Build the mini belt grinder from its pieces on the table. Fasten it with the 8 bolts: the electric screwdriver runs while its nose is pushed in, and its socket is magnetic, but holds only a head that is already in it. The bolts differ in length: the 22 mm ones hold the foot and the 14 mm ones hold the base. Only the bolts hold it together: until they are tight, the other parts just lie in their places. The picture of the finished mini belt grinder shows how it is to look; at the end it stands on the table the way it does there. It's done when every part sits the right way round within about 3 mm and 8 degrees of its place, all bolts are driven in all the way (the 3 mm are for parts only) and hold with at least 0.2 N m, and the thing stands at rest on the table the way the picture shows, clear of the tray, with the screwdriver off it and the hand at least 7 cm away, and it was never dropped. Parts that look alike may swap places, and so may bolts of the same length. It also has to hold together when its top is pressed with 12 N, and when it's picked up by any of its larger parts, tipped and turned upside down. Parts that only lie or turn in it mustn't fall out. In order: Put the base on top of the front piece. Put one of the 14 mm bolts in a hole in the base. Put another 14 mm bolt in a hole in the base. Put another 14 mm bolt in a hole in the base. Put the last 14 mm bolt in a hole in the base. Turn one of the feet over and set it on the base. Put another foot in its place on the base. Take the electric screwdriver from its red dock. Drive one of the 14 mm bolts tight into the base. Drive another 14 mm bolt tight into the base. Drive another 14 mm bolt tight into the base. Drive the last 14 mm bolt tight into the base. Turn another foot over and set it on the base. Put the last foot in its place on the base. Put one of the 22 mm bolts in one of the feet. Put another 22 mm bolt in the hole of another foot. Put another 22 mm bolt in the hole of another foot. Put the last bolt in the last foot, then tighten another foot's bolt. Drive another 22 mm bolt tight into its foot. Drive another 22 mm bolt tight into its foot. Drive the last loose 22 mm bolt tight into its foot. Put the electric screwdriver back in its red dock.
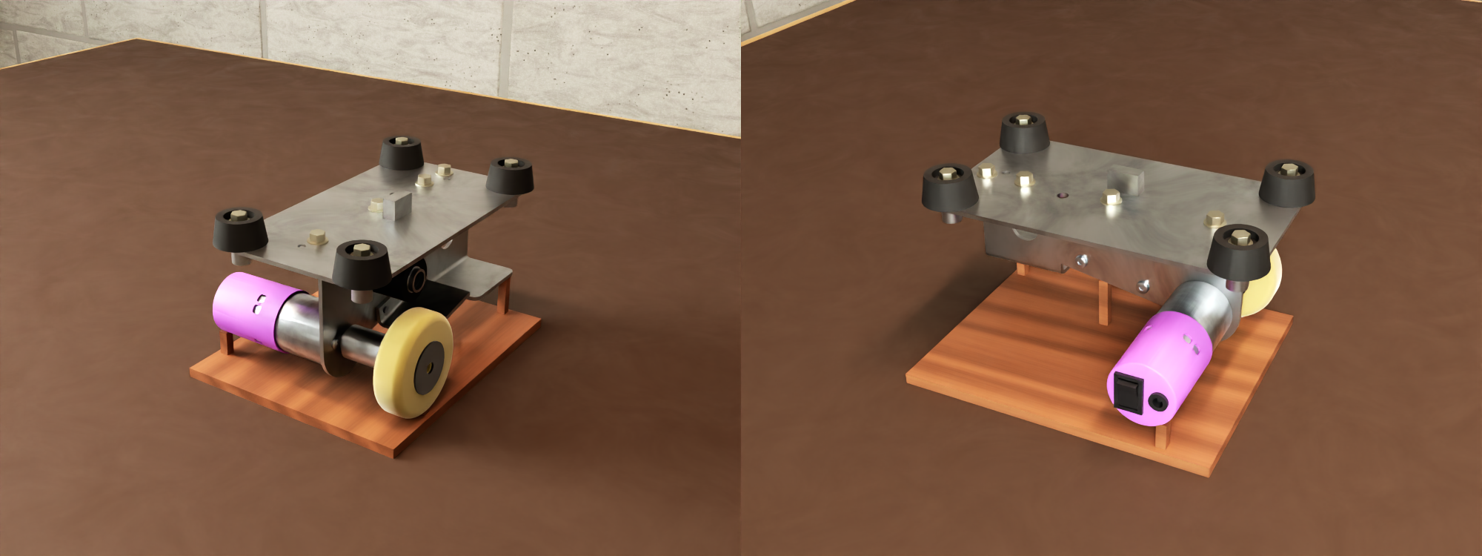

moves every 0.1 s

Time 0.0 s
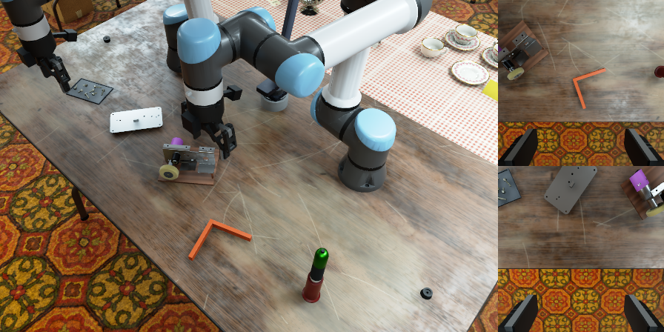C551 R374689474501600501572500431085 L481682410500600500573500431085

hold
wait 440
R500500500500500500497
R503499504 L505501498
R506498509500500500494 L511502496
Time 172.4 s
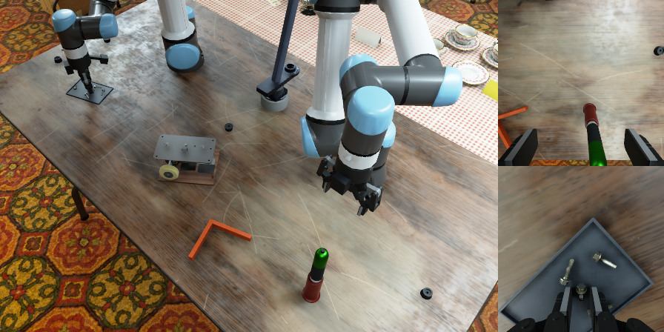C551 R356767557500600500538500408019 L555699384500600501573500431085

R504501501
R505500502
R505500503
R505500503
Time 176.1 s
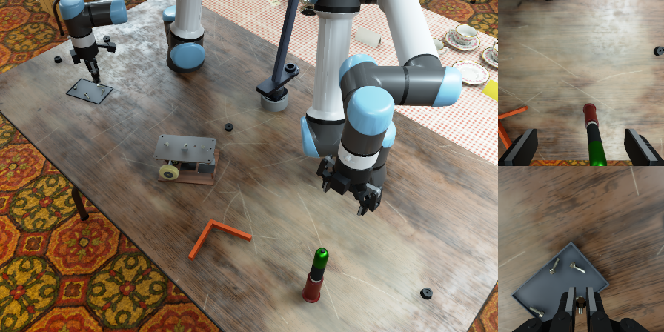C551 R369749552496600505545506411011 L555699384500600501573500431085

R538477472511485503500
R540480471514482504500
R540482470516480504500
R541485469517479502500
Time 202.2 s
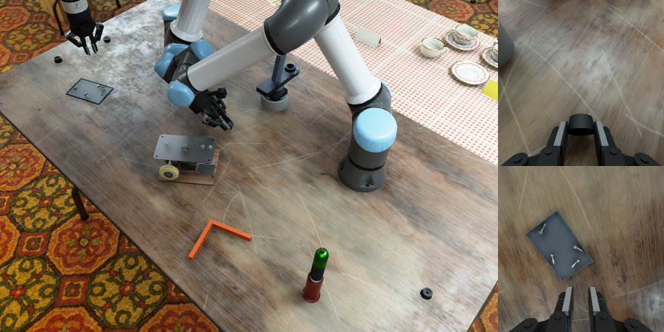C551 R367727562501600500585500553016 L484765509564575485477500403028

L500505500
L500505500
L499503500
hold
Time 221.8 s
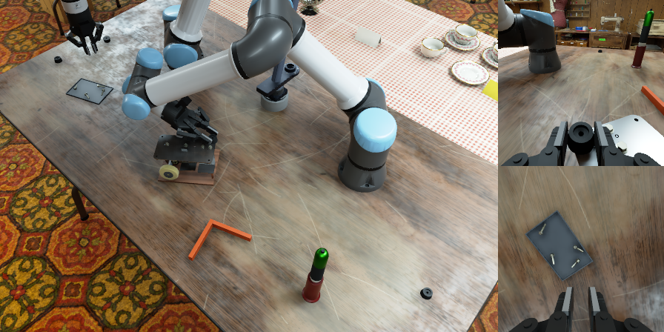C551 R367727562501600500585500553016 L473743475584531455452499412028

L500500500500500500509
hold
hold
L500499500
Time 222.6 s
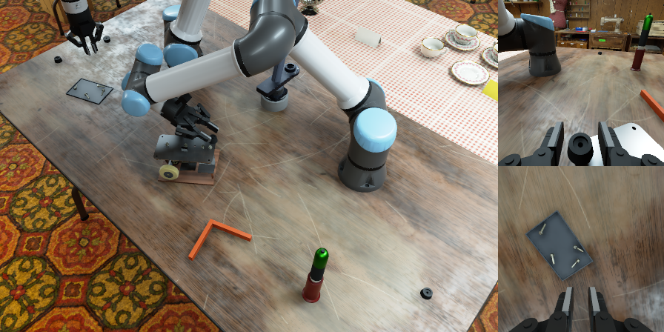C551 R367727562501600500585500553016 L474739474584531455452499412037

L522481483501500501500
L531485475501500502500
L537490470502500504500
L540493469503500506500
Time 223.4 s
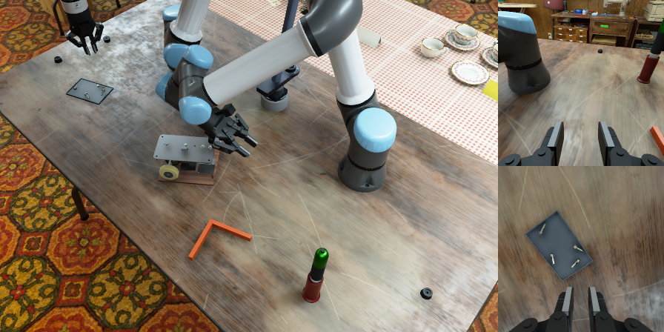C551 R367727562501600499585500553016 L505730449578546459454500411037

L540499467506501512500
L540499468506501512500
L540500468506501512500
L541501467505501512500
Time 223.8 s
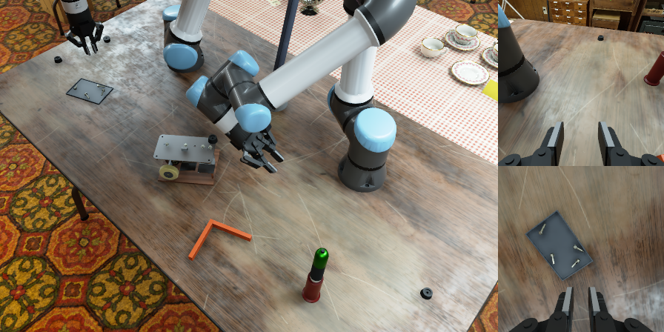C551 R367727562501600499585500553016 L523730434569563464453501412037

L541502467505501512500
L540503468505501512504
L540503468505501512500
L541503467505501511500
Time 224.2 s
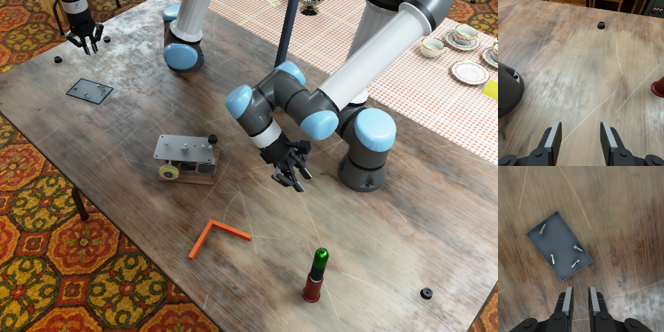C551 R367727562501600499585500553016 L541732420557577471453501412041

L541503467505501511500
L542503467505500511500
L542504467504500511500
L541505467504501511500
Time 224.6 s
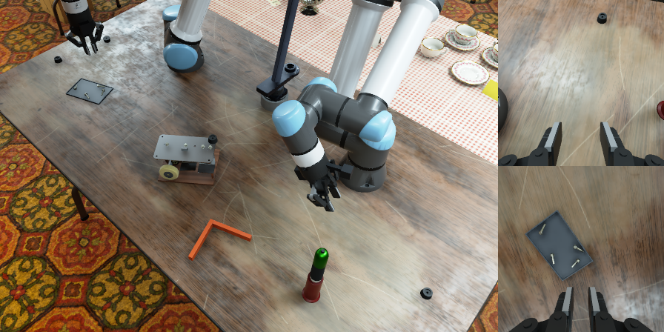C551 R367727562501600499585500553016 L560734405543588479454501411041

L541505467504501511500
L541506467505501511500
L541507467505500511500
L540508468504500510500
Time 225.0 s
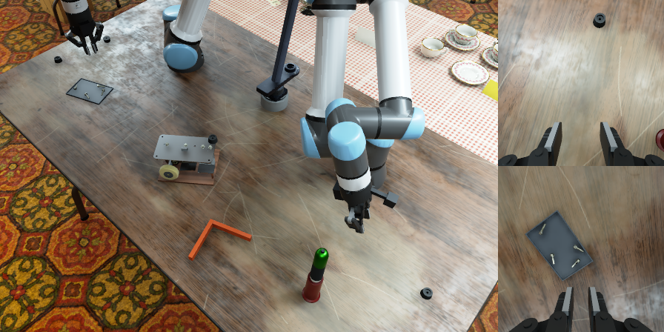C551 R367727562500600499585500553016 L577737391527595487454501411041

L541509467504500510500
L541510467505500511500
L540512468505501510500
L540515468504501509500
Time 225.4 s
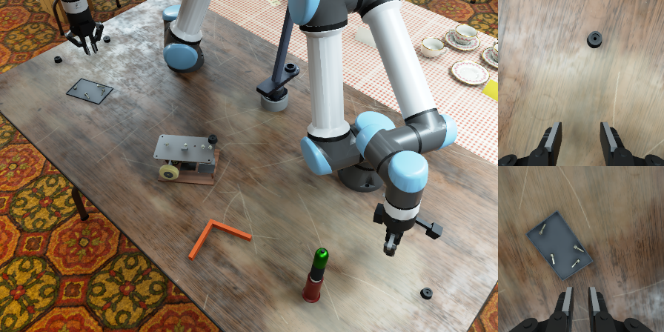C551 R367727562501600499585500553016 L595742377511599496453501412041

L540517469503500507500
L540520469502500506500
L536524472501500504500
L531527476501500503500
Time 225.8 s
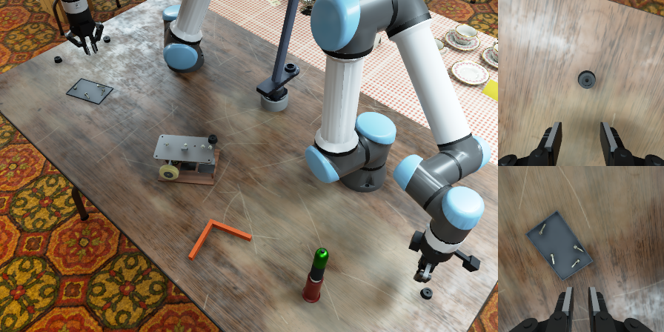C551 R367727562501600499585500553016 L611751364501600501453501412041

L520525483
L512523489
L505517495
L502512498
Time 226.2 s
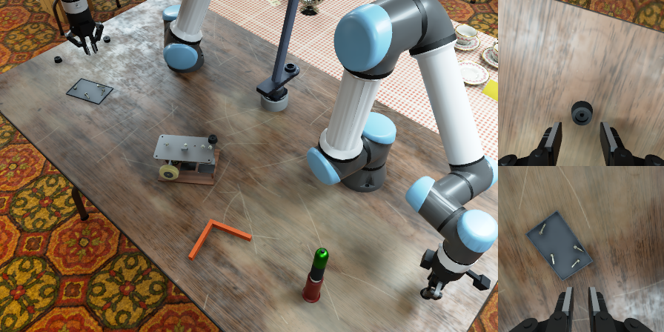C551 R367727562501600499585500553016 L617760359500600501453501412041

L501507499
hold
hold
hold
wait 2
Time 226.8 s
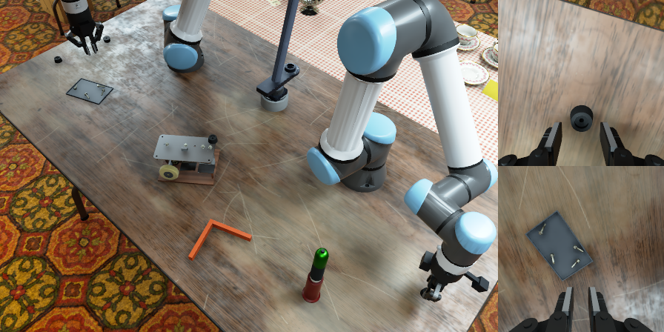C551 R367727562501600500585500553016 L617762359500600501453501412041

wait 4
L500503500
L501507499
L501509499
L501509499
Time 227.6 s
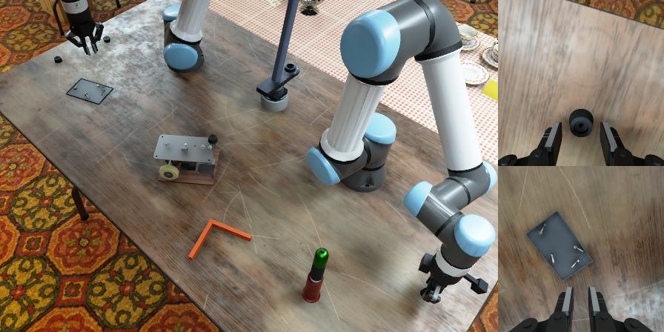C551 R367727562501600500585500553016 L618765359500600501453501412041

L500508500
L500505500
L500502500
L500502500
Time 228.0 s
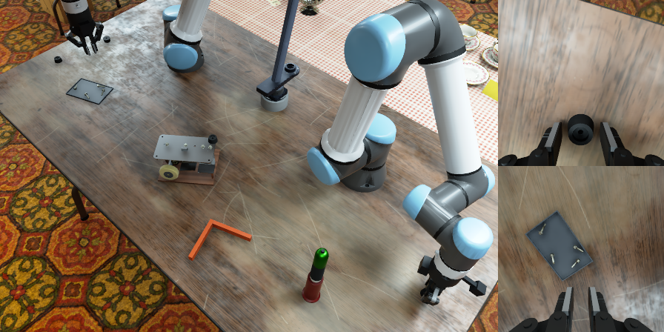C551 R367727562501600500585500553016 L618767358500600501453501412041

hold
hold
L500500500500500500460
hold
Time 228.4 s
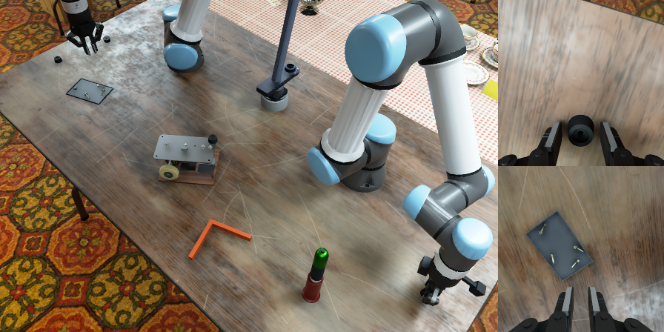C551 R367727562501600500585500553016 L618767358500600501453501412038

hold
hold
hold
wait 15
L500497500
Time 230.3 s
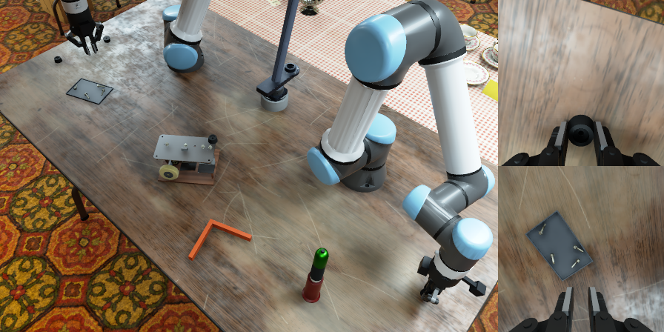C551 R367727562501600500585500553016 L618767358500600501453501412027

L499491500
L497482502
L492473505
L484468511
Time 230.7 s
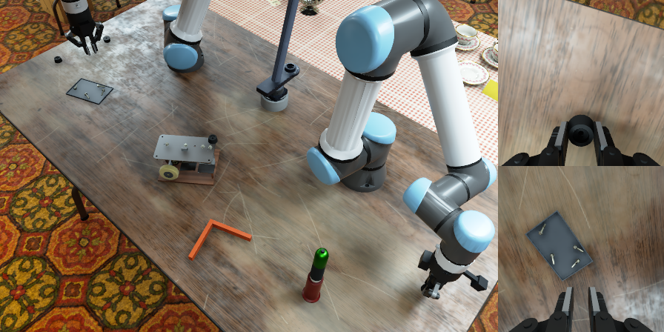C551 R367727562501600500585500553016 L616760360500600500453500412027

L475467517
L467470521
L462474523
L460478525
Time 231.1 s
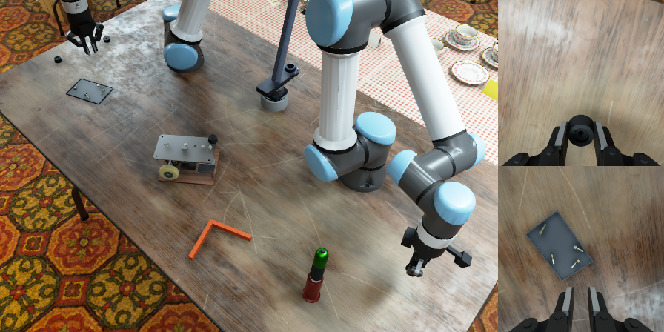C551 R367727562500600500585500553016 L602747368501600500453500412027

L458481527
L457484528
L456485528500500501500
L456488528
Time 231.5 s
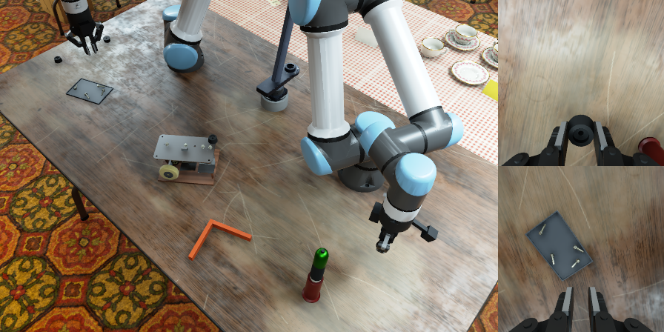C551 R367727562501600500585500553016 L584739381501600499453500412027

L457489528
L456490528
L455490529
L455491529
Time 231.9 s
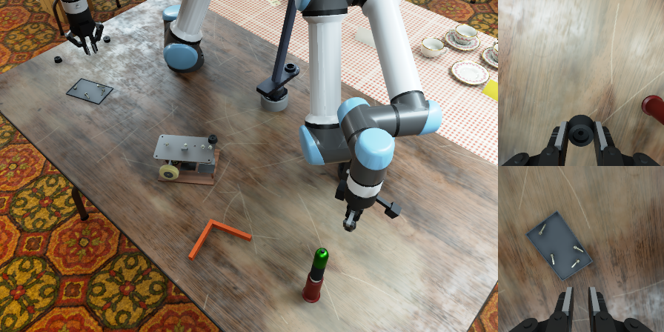C551 R367727562501600500585500553016 L565734393501600499453500412027

L455492529
L455493529
L455495528
L454496529
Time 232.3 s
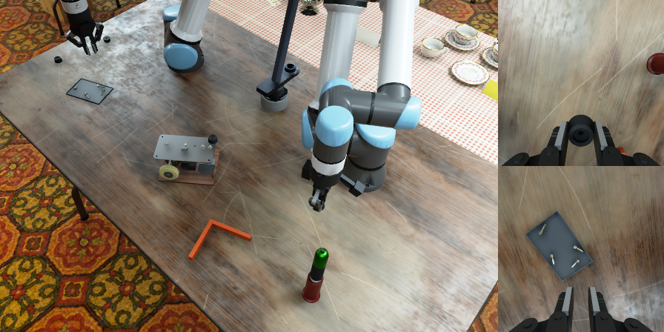C551 R367727562501600500585500553016 L546731406502600499453500412027

L454496529
L454497528
L455498528501500500500
L455499529
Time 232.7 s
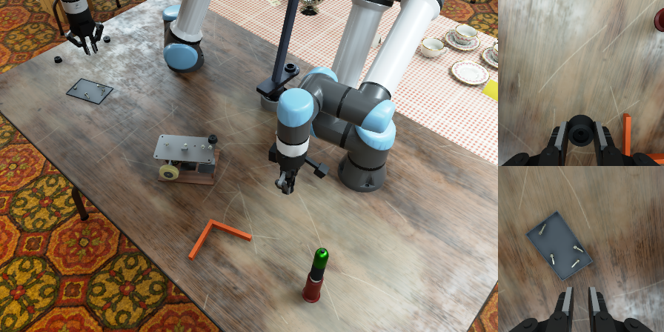C551 R367727562501600500585500553016 L526730419502600499453500412027

L454499529500500501500
L454500529
L453501530
L453502530
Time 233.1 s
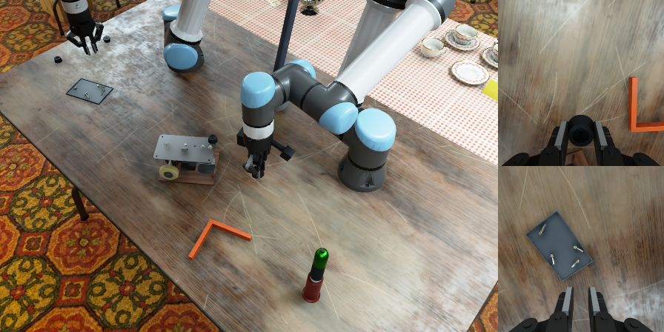C551 R367727562501600500585500553016 L507730432503600498453500412027

L453503529
L455504528
L455506528
L457510528
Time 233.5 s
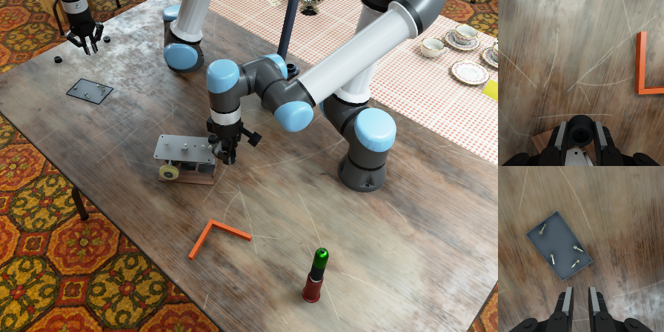C551 R367727562500600500585500553016 L487731445503600498453500412027

L461513526
L468516521
L480518512
L490518506
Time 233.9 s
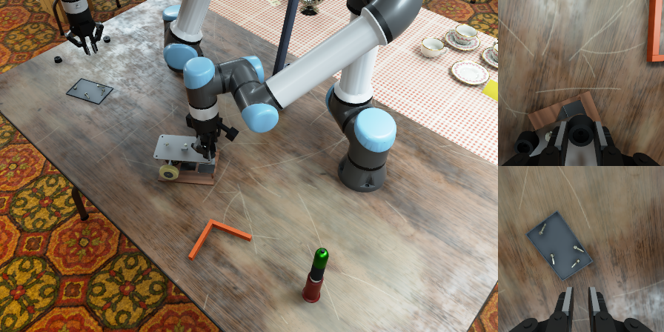C551 R367727562500600500585500553016 L474737454503600499453500412027

L496514502
L499509500
hold
hold
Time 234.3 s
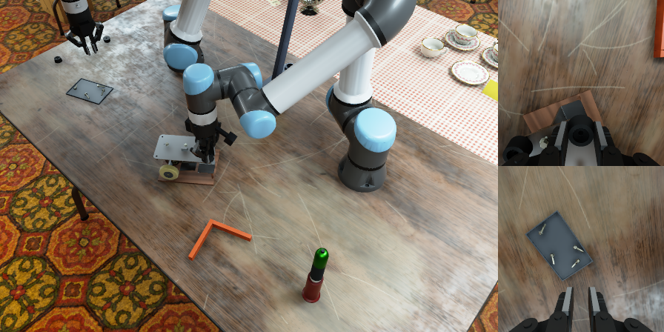C551 R367727562501600500585500553016 L473741454502600499453500412027

hold
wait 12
L499502501
L499503501
L500504501
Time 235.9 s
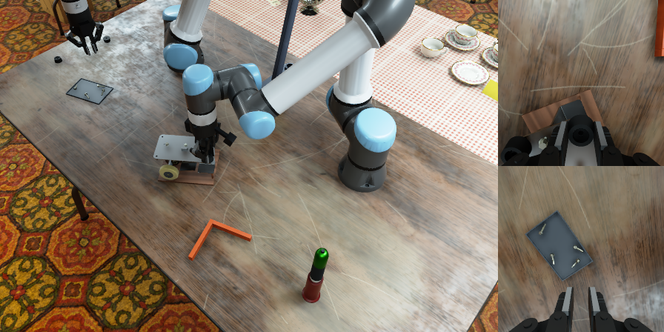C551 R367727562501600500585500553016 L472742454502600499453500412027

L500503500
L500502500
L500501500
hold
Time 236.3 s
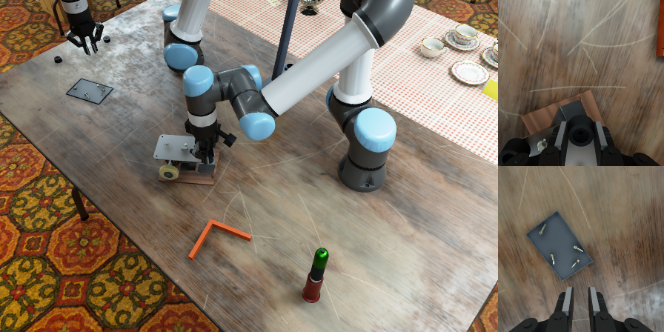C551 R367727562501600500585500553016 L472743454502600499453500412027

hold
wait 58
L500500500500500500514
L500500500500500500510
hold
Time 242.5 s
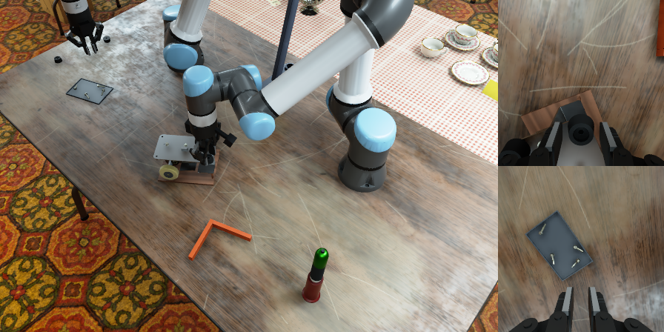C551 R367727562501600500585500553016 L472743454502600499453500412036

hold
L500497500
L500491500
L501483499
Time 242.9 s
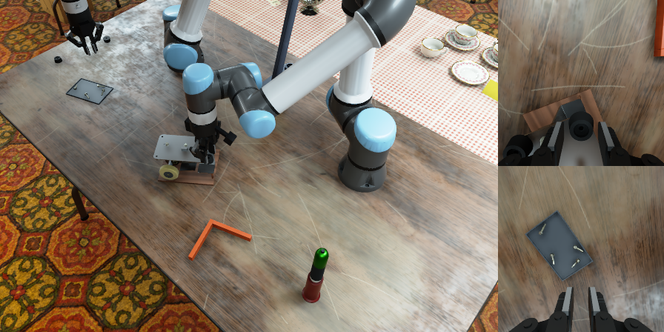C551 R367727562501600500585500553016 L473740454502600499453500412037

L502473497
L505465493
L510460486
L516460478
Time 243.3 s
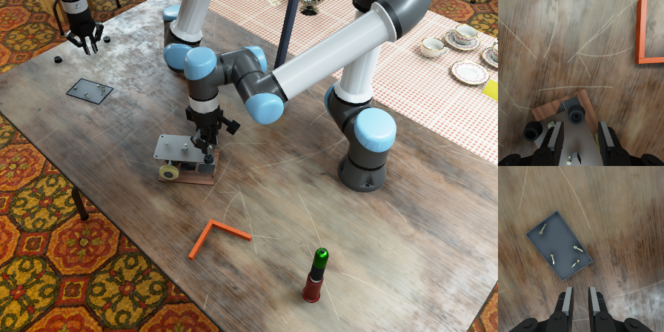C551 R367727562501600500585500553016 L476725450501600499453500412037

L521463472
L524468468500500499505
L526472465
L528475463
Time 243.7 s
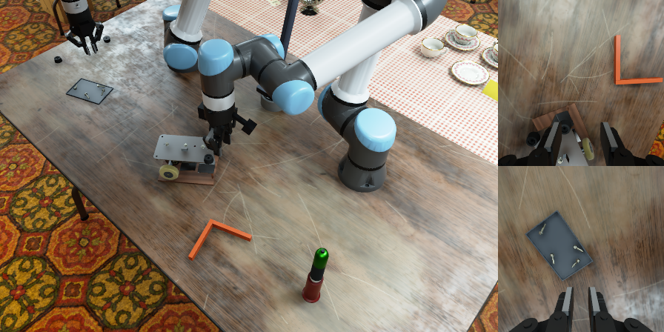C551 R367727562501600499585500553016 L487711435501600499453500412042

L528479462
L529482461
L530484459500500499500
L530487459
